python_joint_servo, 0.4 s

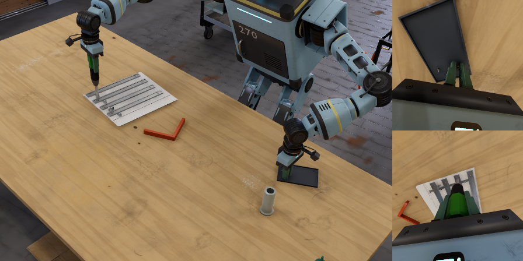R joints 116 45 -103 56 98 -82 21, 617 -442 940, 1 0 -100, -19 -98 -1, 33. L joints 89 70 -94 104 -105 66 129, 418 411 775, -1 0 -100, 100 3 -1, 9. Torso joints 438. Base. Camera 1605 1013 2036, -58 -51 -64, -68 73 3
right.servo_j([2.033, 0.784, -1.793, 0.971, 1.709, -1.434, 0.358])
right.gripper.move(0.033)
left.servo_j([1.550, 1.230, -1.642, 1.818, -1.839, 1.158, 2.249])
left.gripper.move(0.009)
torso.move(0.438)
base.move(0.000, 0.000, 0.000)

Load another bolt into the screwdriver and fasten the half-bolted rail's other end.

right.servo_j([2.026, 0.788, -1.794, 0.976, 1.710, -1.429, 0.359])
right.gripper.move(0.000)
left.servo_j([1.547, 1.216, -1.639, 1.831, -1.851, 1.165, 2.277])
left.gripper.move(0.010)
